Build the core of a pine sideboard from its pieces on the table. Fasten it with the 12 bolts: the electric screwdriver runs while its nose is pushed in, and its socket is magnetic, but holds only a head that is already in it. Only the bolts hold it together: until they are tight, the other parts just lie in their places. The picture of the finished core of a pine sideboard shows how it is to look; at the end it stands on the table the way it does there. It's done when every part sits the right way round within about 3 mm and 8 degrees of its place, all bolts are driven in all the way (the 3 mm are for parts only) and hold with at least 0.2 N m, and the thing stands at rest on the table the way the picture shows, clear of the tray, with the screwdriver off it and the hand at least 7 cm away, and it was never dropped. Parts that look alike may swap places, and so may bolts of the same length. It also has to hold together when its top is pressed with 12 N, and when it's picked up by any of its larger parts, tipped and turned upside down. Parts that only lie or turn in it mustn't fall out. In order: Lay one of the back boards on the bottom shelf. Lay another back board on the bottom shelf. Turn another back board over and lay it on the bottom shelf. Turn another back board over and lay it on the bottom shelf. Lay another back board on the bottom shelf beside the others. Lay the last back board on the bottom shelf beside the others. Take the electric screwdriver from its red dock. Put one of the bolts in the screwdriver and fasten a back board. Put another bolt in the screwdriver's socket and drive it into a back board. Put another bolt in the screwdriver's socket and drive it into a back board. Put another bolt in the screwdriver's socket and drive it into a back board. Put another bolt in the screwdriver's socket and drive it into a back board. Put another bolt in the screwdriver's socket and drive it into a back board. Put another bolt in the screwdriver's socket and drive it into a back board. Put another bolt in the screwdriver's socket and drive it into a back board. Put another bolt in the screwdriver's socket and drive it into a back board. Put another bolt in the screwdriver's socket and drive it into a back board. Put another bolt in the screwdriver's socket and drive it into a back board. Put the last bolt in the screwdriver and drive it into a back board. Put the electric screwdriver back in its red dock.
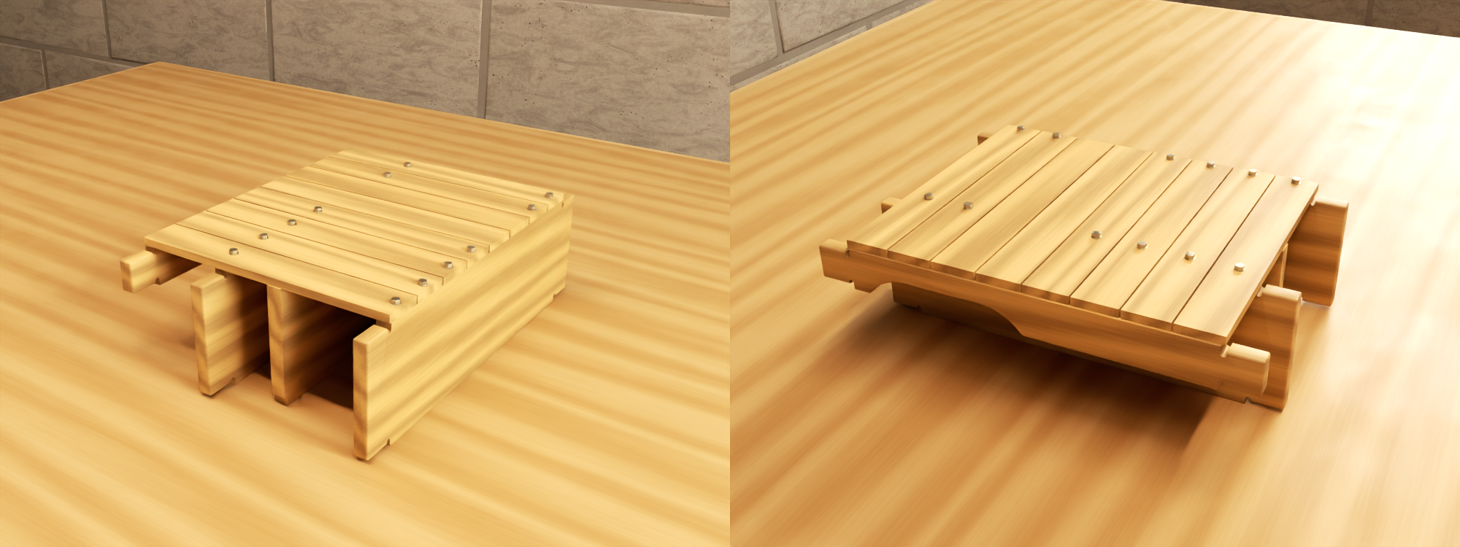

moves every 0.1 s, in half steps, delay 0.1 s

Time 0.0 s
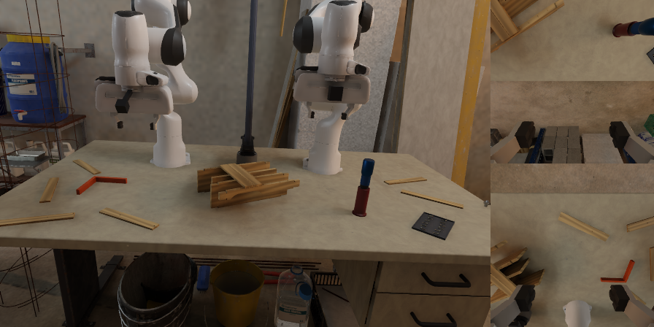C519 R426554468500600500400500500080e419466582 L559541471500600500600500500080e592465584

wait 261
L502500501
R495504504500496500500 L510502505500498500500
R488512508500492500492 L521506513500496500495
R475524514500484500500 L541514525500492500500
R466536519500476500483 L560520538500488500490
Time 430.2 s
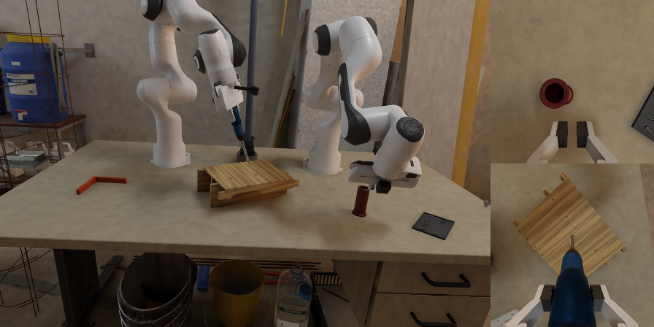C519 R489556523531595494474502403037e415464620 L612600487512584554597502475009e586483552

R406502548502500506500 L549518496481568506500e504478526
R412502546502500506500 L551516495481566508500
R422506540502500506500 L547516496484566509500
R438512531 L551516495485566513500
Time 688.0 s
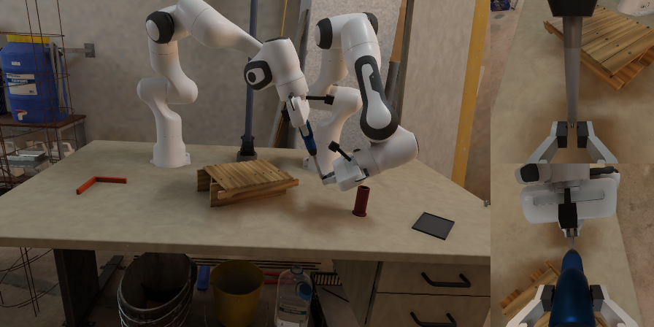C519 R550557492540591493475503403036e437479559 L567596489415551515517500599010e588478557

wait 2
L506498498
L514492498500500500505
R496492501 L526482496499500496500
R490482503 L538472495497502490515
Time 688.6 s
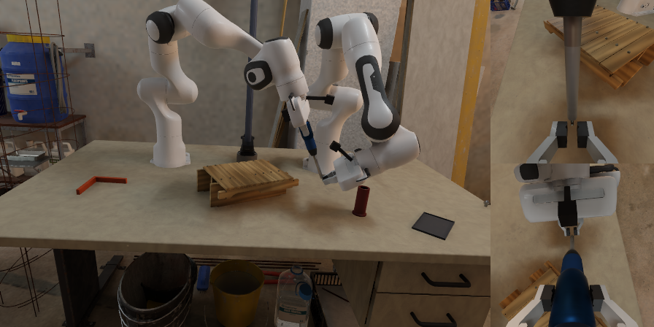C519 R550557492540591493475503403036e436479560 L569595489416551515517500599013e589478558

R480472517501500502500 L544462501496502480500
R466472540 L540454509495502470509
R455482566501500504500 L536450516493504464500
R447496585502500506500 L536450522493504462510
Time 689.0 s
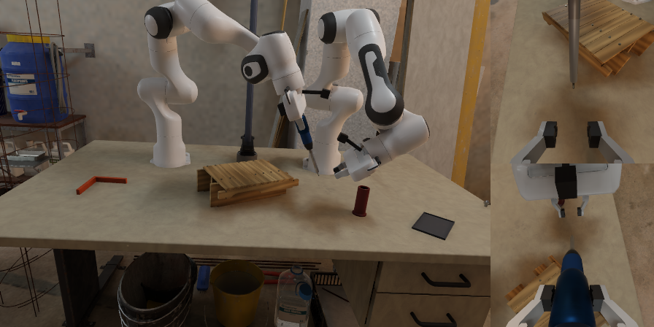C519 R545552498539592493475503403036e433472570 L577586490425565514518500598034e593470570

R443504595502500506500 L537452526493504462500
R442510597500500508500 L536454529490504461500
R442512597501500510500 L538456530490504461500
R442510597500500508500 L540458529490504461500
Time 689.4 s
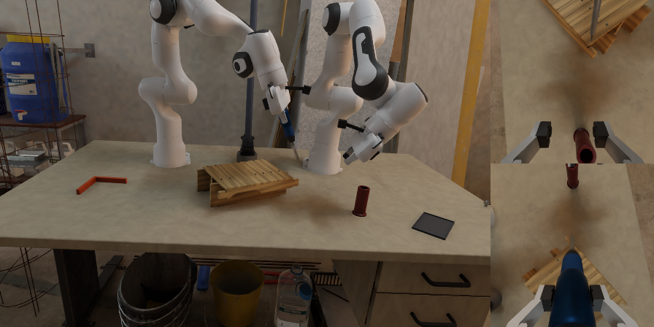C519 R533554518536593493475503403036e435465600 L586576496446583511521500598044e603464589

R441504595500500506500 L543460531492504461500
R442502597502500508500 L545462530493504462505
R444502597502500508500 L545462532491504463500
R444504597502500508500 L547464532490504461500
